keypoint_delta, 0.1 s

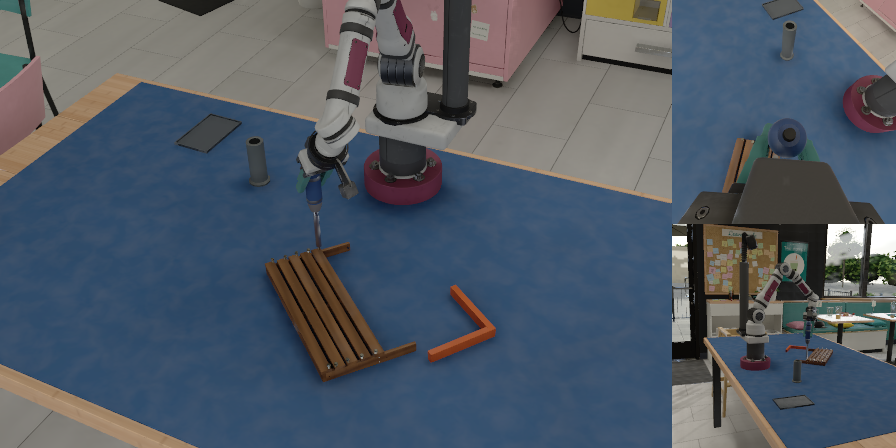R -101 952 1350, -25 82 52, 90 -1 44, 30. Camera 1130, -3 61 79, 100 6 0

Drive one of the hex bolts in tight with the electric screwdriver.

R500501500527499513473499487
